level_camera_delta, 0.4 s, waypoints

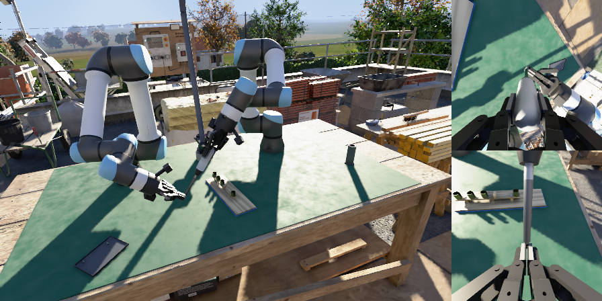R -207 560 801, 73 63 26, 36 -3 -93, 2. L -82 407 850, -53 82 -22, -42 -48 -77, 31. Camera 676, -2 43 90, 100 5 0

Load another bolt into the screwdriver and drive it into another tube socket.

R502494501492500521498 L500499501497504499490
